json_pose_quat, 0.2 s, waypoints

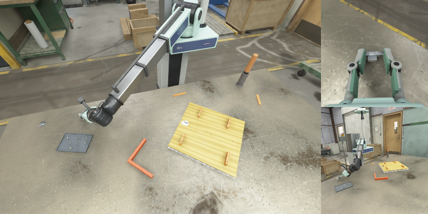R 438 -727 20, -66 -56 -50, -65 76 1, 35. Base. Camera 1029 -439 670, -61 16 -77, 26 96 -1
{"arm": {"position": [0.438, -0.727, 0.020], "rotation": [0.469, 0.304, -0.812, 0.170], "gripper": 0.035}, "base": [0.000, 0.000, 0.000]}

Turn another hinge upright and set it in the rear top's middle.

{"arm": {"position": [0.436, -0.729, 0.024], "rotation": [0.412, 0.315, -0.842, 0.150], "gripper": 0.029}}
